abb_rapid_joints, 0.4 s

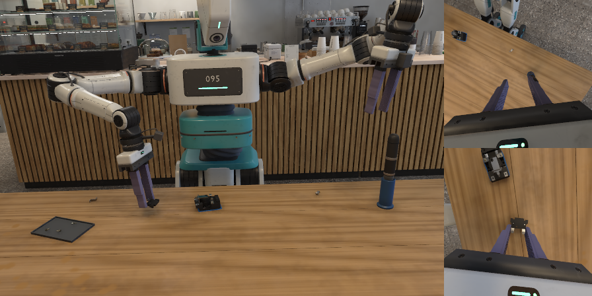R joints 97 56 -108 118 -92 68 -14, 414 -205 47, 7 13 -99, 97 -25 3, 38. L joints 139 67 -118 76 -67 115 -135, 400 470 311, -9 -15 -98, -57 82 -8, 55. Torso joints 291. Base. Camera 1406 72 552, -94 -4 -33, -3 100 -4
T_ROB_R: MoveAbsJ [96.6,55.7,-108.3,117.6,-92.5,68.3,-13.9], vmax, fine, tool0;
T_ROB_R: g_MoveTo 38.0;
T_ROB_L: MoveAbsJ [139.2,67.2,-118.5,75.6,-66.9,115.3,-135.0], vmax, fine, tool0;
T_ROB_L: g_MoveTo 54.7;
Set_torso [291.1];
Set_base [0.0,0.0,0.0];

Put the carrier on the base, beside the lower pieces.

T_ROB_R: MoveAbsJ [90.9,66.2,-105.6,123.2,-95.9,48.4,-11.5], vmax, fine, tool0;
T_ROB_R: g_MoveTo 32.3;
T_ROB_L: MoveAbsJ [138.2,55.2,-124.6,65.8,-43.5,115.1,-122.4], vmax, fine, tool0;
